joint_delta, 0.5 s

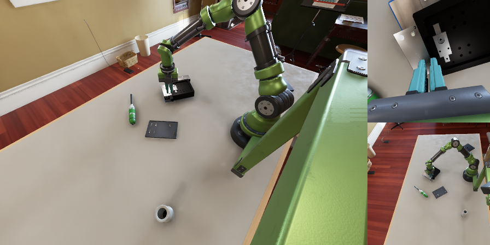R joints 16 39 33 95 -43 61 -125, 459 59 60, 3 0 -100, -70 -71 -2, 10. Camera 28 444 537, 38 -45 -81, -76 -65 0

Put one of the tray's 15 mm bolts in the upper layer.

R498476503502500518497500
